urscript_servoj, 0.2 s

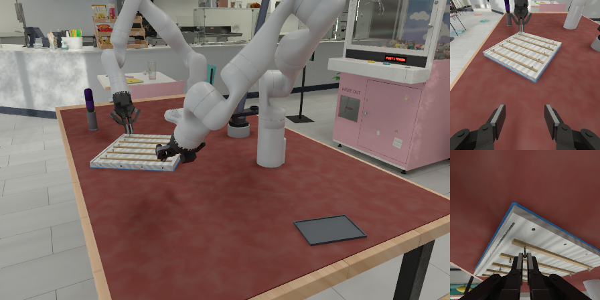R joints -1 41 -9 115 -54 34 -49, 458 -123 63, -1 54 -84, -100 1 1, 6. L joints -66 57 -47 101 -7 60 121, 434 380 119, 0 -77 -64, -100 0 0, 60. Camera 730 1251 489, -44 -82 -36, -88 47 0
servoj([-0.0137, 0.7091, -0.1577, 2.0069, -0.9399, 0.5880, -0.8528]) # right
rq_move(237) # right
servoj([-1.1498, 0.9919, -0.8216, 1.7567, -0.1149, 1.0441, 2.1043]) # left
rq_move(75) # left

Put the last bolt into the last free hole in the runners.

servoj([-0.0165, 0.7166, -0.1625, 2.0089, -0.9469, 0.5798, -0.8432]) # right
rq_move(255) # right
